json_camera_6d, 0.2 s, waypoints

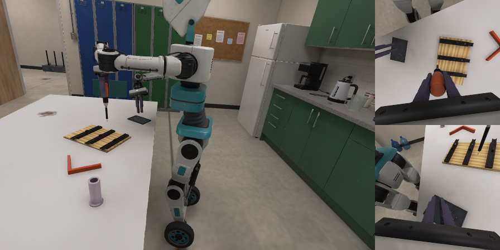R -342 -101 1393, 13 96 -24, -98 17 13, 14. L -483 -180 1136, -10 91 40, -11 39 -91, 35. Base. Camera 578, 11 -91 -40
{"right": {"position": [-0.342, -0.101, 1.393], "rotation": [-0.170, -0.220, -0.961, -0.977, 0.166, 0.135], "gripper": 0.014}, "left": {"position": [-0.483, -0.180, 1.136], "rotation": [0.989, 0.135, -0.062, -0.111, 0.389, -0.915], "gripper": 0.035}, "base": [0.000, 0.000, 0.000]}

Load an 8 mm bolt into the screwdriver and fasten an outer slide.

{"right": {"position": [-0.337, -0.090, 1.415], "rotation": [-0.279, 0.145, -0.949, -0.959, 0.010, 0.284], "gripper": 0.010}, "left": {"position": [-0.550, -0.153, 1.078], "rotation": [0.988, 0.140, -0.057, -0.108, 0.386, -0.916], "gripper": 0.025}, "base": [0.000, 0.000, -0.001]}
